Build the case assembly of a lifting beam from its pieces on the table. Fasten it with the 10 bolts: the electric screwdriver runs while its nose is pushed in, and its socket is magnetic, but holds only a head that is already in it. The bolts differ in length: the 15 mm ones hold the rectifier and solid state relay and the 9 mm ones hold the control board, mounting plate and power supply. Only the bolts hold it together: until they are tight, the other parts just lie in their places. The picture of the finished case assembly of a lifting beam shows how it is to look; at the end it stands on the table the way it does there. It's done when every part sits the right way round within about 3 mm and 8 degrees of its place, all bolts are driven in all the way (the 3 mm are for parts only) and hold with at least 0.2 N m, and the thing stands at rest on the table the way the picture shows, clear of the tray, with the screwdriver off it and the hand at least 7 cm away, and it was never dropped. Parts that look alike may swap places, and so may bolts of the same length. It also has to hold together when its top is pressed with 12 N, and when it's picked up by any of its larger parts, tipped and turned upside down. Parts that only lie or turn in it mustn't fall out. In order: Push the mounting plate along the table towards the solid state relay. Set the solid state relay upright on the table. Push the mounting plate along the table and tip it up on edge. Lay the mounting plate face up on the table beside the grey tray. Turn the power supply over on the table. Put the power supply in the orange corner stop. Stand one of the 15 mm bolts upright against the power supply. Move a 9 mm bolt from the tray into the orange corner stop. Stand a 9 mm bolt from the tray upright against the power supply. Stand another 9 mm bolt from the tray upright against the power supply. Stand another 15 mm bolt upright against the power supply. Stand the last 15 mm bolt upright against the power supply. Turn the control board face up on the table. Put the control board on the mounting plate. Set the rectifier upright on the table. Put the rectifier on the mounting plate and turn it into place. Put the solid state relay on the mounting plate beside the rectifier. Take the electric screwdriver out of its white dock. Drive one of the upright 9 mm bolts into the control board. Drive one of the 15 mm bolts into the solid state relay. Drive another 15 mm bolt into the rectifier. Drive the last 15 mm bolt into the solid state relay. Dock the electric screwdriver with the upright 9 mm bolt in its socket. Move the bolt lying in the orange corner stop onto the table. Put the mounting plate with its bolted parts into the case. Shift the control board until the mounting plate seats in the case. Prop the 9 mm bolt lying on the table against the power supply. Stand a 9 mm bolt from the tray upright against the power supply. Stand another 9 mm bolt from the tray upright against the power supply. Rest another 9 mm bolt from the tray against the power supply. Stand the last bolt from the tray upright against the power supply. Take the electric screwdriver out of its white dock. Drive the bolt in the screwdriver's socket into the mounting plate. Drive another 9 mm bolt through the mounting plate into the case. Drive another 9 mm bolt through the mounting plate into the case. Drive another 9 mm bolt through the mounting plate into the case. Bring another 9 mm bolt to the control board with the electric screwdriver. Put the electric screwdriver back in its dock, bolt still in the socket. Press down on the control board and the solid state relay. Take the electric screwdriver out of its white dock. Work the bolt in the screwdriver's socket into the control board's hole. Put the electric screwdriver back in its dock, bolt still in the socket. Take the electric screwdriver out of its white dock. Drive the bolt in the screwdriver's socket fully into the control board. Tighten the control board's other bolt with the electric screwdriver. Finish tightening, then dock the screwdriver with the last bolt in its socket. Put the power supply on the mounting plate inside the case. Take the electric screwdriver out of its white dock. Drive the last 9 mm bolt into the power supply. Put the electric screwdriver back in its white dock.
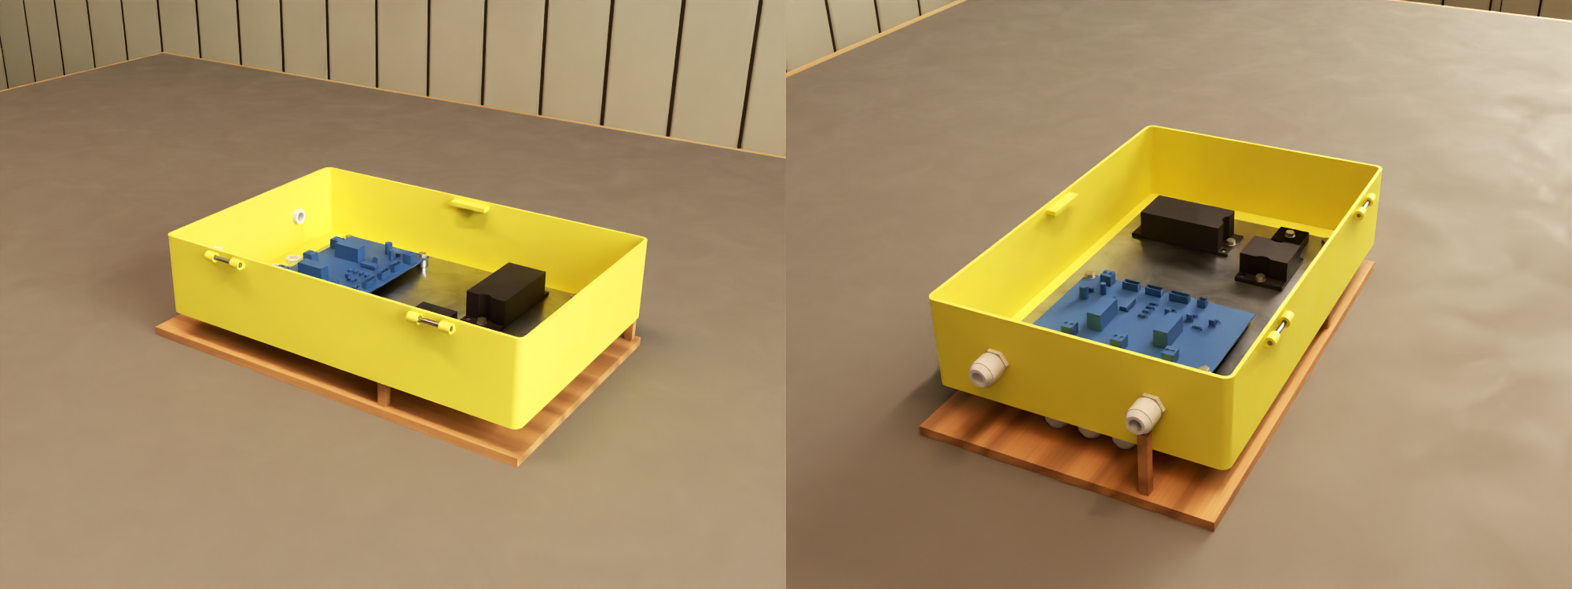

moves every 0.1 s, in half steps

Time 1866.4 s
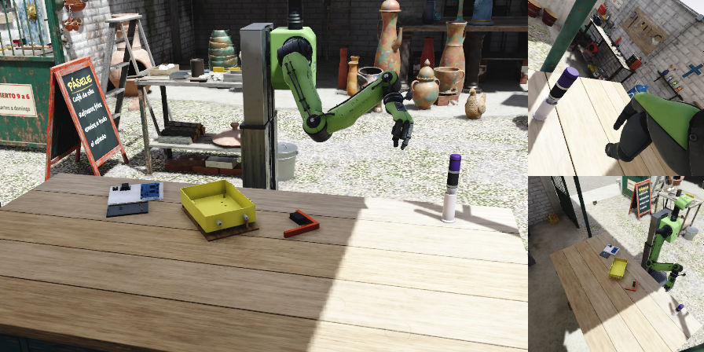C521 R608640676485597482526486404015t515525624i515568626m506543574r490540566e544632712

R472534502498532481500
R472538502498532481500
R472542502498532481500
R471546500500534482500
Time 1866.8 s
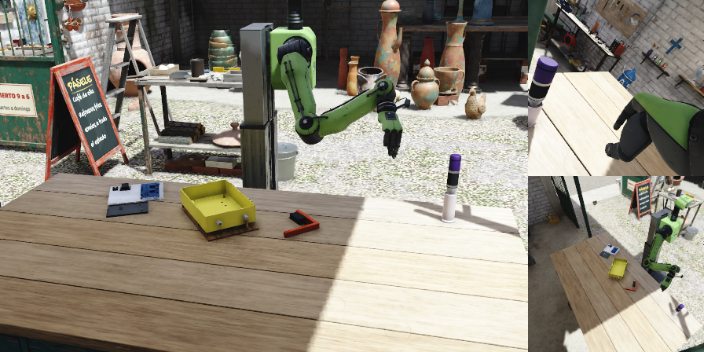C521 R602648676494598484501484401015t515525624i515568626m506543574r490540566e536634712

R473548499500534482500
R473552499501534484500
R473556499502534486500
R473560499504536489500
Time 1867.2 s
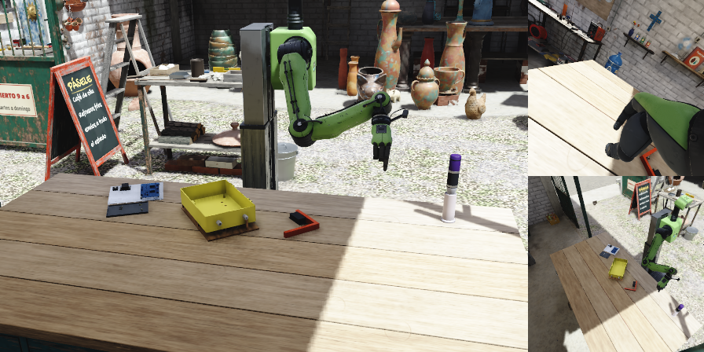C521 R597659676502599485475486404015t515525624i515568626m506543574r490540566e531637713

R475562499507536492500
R478566500508536494500
R481570498507532497500
R484572499508526498500
